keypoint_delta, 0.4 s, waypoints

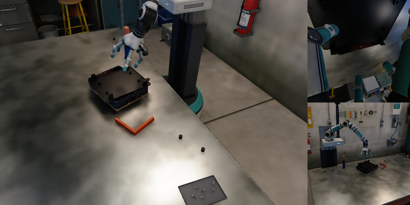R -137 592 1039, -47 88 4, -85 -47 24, 115, tips 0 -69 147, 113 -37 129, 38 52 147, -37 51 147, -113 -37 129. Base. Camera 773, 2 65 76, 100 -2 0

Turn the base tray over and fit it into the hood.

R582510521437479501504478412t500513499i500500500m489485499r511485500l500500500
